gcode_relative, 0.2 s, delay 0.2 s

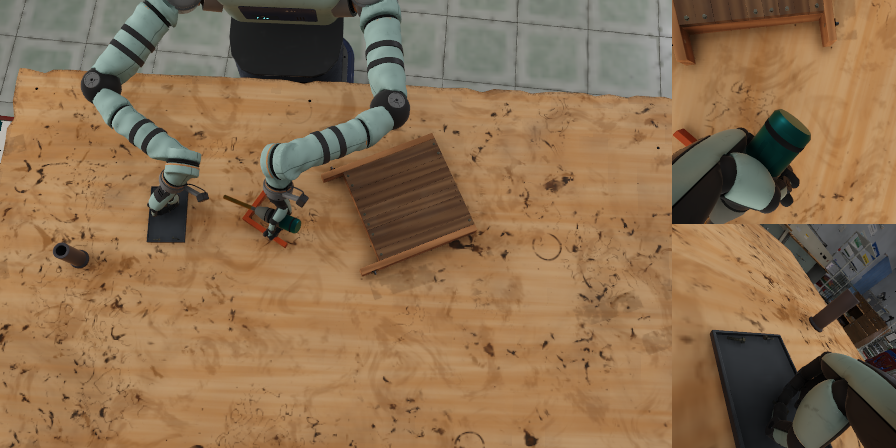R 639 -266 1, 0 1 -100, 54 -84 -1, 0, tips 15 33 90, 16 45 91, 5 36 58. L 733 16 152, 83 -39 -39, 30 -27 92, 0, tips 11 -44 99, 17 -40 102, 4 -31 98. Base. Camera 1037 172 1466, -25 -1 -97, -4 100 1

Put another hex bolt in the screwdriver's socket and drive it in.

T1 G91 G1 X0.5 Y0.4 Z-0.5 A0.0 B0.0 C0.0 S5.4
T1 M100 (thumb) 0.1 -1.9 0.0
T1 M100 (index) -0.1 2.2 0.0
T1 M100 (middle) 0.0 0.0 1.6
